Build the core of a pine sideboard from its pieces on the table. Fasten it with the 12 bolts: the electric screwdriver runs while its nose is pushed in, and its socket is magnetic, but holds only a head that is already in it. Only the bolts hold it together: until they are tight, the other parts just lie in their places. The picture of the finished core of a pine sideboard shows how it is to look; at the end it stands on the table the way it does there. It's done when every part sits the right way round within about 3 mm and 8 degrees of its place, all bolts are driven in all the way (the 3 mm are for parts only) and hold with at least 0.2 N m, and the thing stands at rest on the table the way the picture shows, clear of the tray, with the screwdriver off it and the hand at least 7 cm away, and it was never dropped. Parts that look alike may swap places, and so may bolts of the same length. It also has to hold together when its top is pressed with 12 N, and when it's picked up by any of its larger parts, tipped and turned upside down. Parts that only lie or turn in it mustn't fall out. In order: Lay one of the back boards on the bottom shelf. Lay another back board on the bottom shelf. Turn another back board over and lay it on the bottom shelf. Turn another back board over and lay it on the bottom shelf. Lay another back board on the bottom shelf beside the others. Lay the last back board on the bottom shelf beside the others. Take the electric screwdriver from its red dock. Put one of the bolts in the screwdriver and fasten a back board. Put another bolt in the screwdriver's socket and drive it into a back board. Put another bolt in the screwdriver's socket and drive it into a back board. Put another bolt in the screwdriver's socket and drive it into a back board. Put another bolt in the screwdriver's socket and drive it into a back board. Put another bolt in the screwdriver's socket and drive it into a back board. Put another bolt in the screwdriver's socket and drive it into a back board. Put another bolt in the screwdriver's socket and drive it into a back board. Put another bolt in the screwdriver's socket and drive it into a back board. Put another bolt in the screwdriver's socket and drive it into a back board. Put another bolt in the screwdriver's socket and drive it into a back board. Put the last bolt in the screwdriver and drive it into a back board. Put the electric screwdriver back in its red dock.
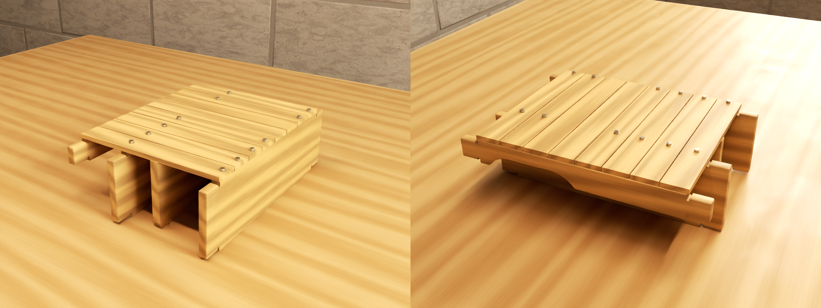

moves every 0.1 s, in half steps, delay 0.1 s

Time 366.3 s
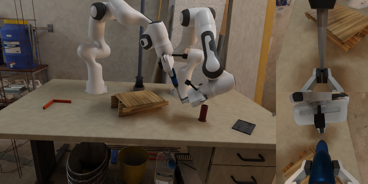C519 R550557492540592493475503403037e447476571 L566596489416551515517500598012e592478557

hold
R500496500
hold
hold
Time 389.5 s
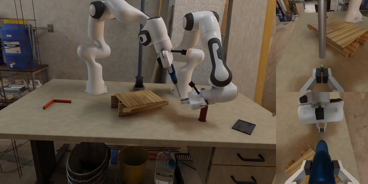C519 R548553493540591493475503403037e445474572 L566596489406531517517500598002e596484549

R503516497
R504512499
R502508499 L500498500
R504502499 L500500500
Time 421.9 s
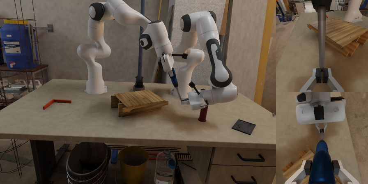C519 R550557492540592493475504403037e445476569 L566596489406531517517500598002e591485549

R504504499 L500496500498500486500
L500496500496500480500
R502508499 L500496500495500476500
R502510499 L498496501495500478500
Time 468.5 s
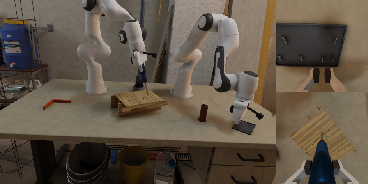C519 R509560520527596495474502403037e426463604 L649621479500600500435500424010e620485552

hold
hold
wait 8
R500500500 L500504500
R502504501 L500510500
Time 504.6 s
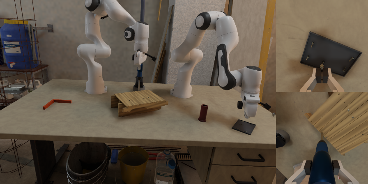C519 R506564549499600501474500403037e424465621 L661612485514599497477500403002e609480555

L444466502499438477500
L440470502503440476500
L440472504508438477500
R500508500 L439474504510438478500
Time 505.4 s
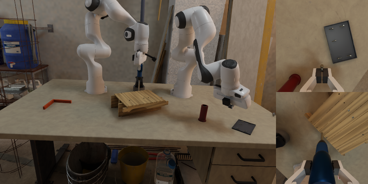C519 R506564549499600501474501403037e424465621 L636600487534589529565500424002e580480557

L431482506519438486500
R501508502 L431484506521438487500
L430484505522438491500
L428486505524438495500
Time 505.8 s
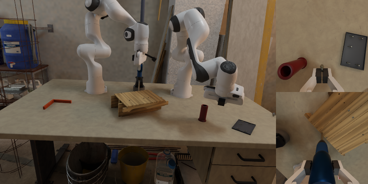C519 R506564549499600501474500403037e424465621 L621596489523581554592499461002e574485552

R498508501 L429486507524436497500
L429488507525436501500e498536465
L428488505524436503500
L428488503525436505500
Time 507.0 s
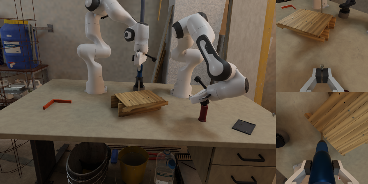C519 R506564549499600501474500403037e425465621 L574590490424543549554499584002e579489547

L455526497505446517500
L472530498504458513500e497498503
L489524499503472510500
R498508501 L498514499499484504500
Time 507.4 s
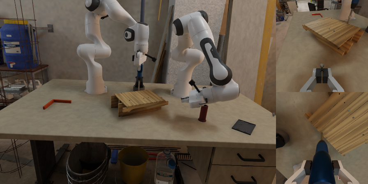C519 R506564549499600501474500403037e425465621 L566595490408532521522499598002e579488548

L502506499
hold
R500508500
hold
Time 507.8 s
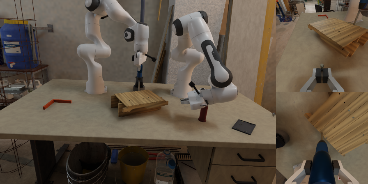C519 R506565549499600501474501403037e425465621 L566596489406531516517500599002e579488548

R499508502
R499508502
hold
hold
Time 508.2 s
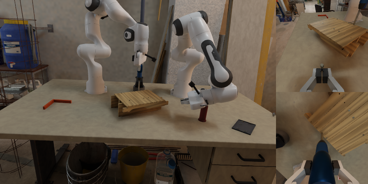C519 R506565549499600500474500403037e424465621 L566596489406531516517500598002e579488548

hold
hold
hold
hold
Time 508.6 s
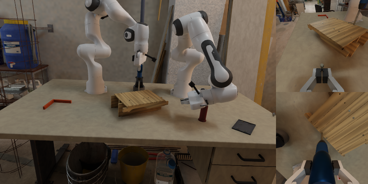C519 R506565549499600500474500403037e424465621 L566596489406531516517500598002e579488548

hold
hold
hold
hold
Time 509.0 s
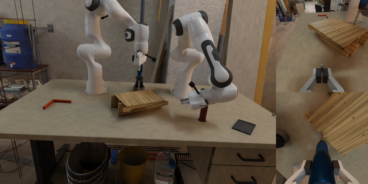C519 R506565549499600500474500403037e424465621 L566596489406531516517500598002e579488548

hold
hold
hold
hold
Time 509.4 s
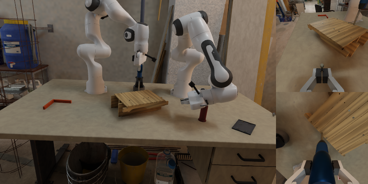C519 R506565549499600500474500403037e424465621 L566596489406531516517500598002e579488548

hold
hold
hold
hold
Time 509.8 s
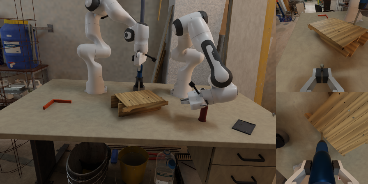C519 R506565549499600500474500403037e424465621 L566596489406531516517500598002e579488548

hold
R497504497502500499500
R495498489508500498500
R493498477517500495500
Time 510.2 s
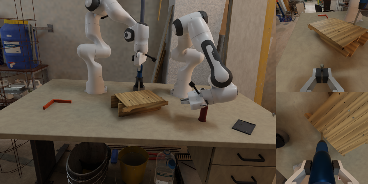C519 R506564548500600502474502403037e424464620 L566596489406531516517500598002e579488548

R488504462527502492500
R485508452533502490500
R485512450534502489500
R489512457531500491500
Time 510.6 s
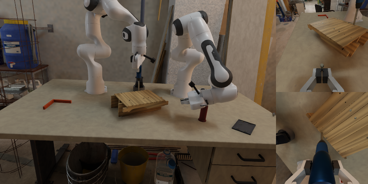C519 R503565540506597523475524406037e427463605 L566596489406531516517500599002e579488548

R489512466523502493500
R493502477515502495500
R496488489
R508468491496500499500
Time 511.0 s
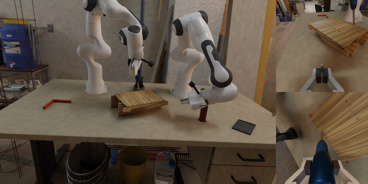C519 R501566534510591539476541412037e429464597 L566596489406531516517500598002e579488548

R520454483491502497500
R539452465487502491500
R561462446484502488500
R576476433479504487500
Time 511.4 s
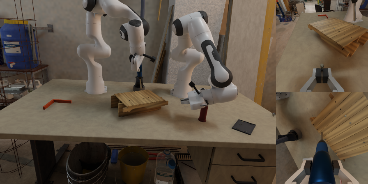C519 R508557528514594532477534409037e429464596 L566596489406531516517500598002e579488548

R583482429477504486500
R583484429476504484500
R582484427478504482500
R582484425478504482500
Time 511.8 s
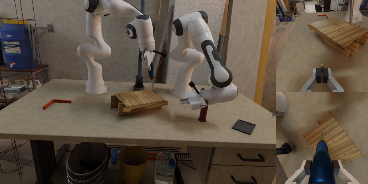C519 R525554513524596516477522405037e434467585 L566596489406531516517500598002e579488548

R582484425476504484500
R577486430476504484500
R569488439479504486500
R554496452484504488500
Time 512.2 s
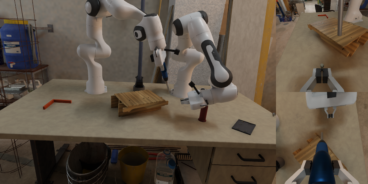C519 R542551498535594500476509403037e440472574 L566596489406531516517500598002e579488548

R533508471489502491500
R515512487494502494500
hold
hold
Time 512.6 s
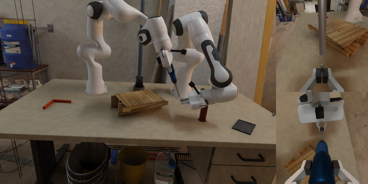C519 R548552493540592493475504403037e442474570 L566596489406531516517500598002e579488548

hold
hold
R499498498
hold
hold
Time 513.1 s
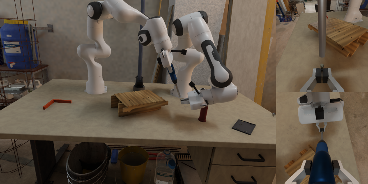C519 R548552493540592493475504403037e442474570 L566596489406531516517500598002e579488548

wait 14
R500500500
R500508500
R499516498
R501520498
R503518497
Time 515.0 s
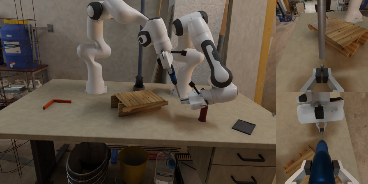C519 R548555492539592493475504403037e442475569 L566596489406531516517500598002e579488548

R504512499
R502506499
R504502501
hold
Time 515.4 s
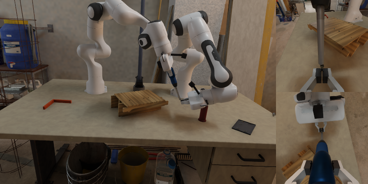C519 R549557492540592493475504403037e443476568 L566596489406531516517500598002e579488548

R504502499
R504502499
R506502498
L498498501499500498500
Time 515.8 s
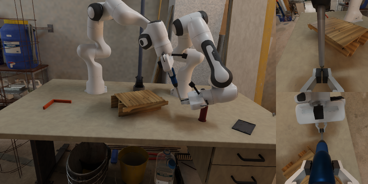C519 R550557492540592493475504403037e444476568 L566596489406531516517500599002e579488548

L500496500499500490500
R502504499 L500496500497500482500
R502506499 L500494500495500478500
R504510499 L500496500495500476500
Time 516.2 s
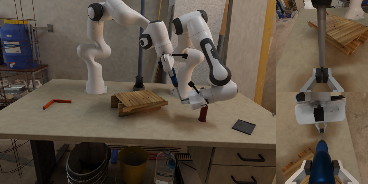C519 R550557492539592494475504403037e444476567 L566596489409540516517500599002e578485552

R504512499 L500496500496502480500
R506514500 L498496501498502486500
R504512501
R504506499 L496494501499500498500
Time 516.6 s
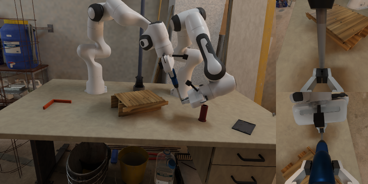C519 R551558492539592493475504403037e444477567 L567596489415551515517500599001e577482555

R499502498
R498498499
R498500501
R498500501
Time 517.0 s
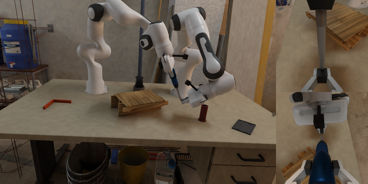C519 R550558492540591494475504403037e444476567 L567596489415551515517500599000e577481556

L498498499
hold
R500498500 L500500500
hold
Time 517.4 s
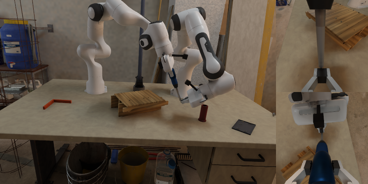C519 R550558492539592493475503403037e444476567 L566596489415551515517500599000e577481556

hold
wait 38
R498496501 L500500500500500500514
L500500500500500500510
hold
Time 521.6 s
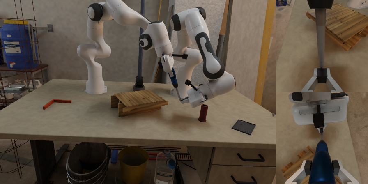C519 R550557492540592493475503403037e444476568 L567596489415551515517500599010e577481556

R500498500
hold
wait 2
L508496500
L518490499
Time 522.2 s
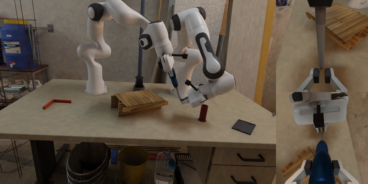C519 R550557492540592493475504403037e444476567 L567596489415551515517500598010e578481556

R496490501 L532476496499510496500
R490480501 L541466496498522494500
R470472503500500500500 L549464496496540489500
R444476509501500504500 L556472500493558485500
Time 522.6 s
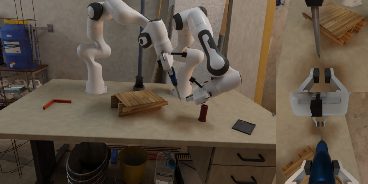C519 R547554492539592493475503403037e442474570 L575590489421555527533500595010e580481556

R417484511501500504500 L559482501491566484500
R402498513502500506500 L563492502491568484503e486526475
R391506514502500506500 L564498504489568485500
R390508517502500506500 L566502505488568487500
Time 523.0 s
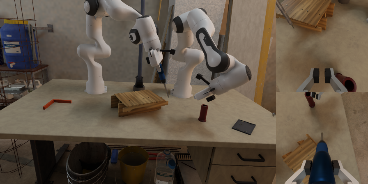C519 R527553495537593493475503403037e434468581 L589587489449567554573501568013e579485551

R390508515502500508500 L566506503484568488496
R389508513502500508500 L565510501483568491500
R389506513502500506500 L563512500483568493500e482498510
R390506515502500506500 L565514499481568493500
